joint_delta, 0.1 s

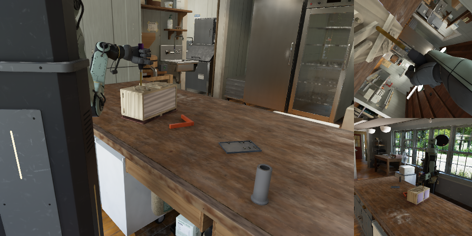R joints -2 25 105 -69 -73 -44, 659 -228 318, -15 -99 -6, 99 -15 -5, 0, tips 44 76 123, 27 49 78, 7 48 78, -13 45 71. Torso joints 564. Base. Camera -622 -312 425, 95 -3 -32, -3 -100 2

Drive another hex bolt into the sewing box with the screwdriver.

R496508503494497490500t499502499i501507493m499508494r499504496
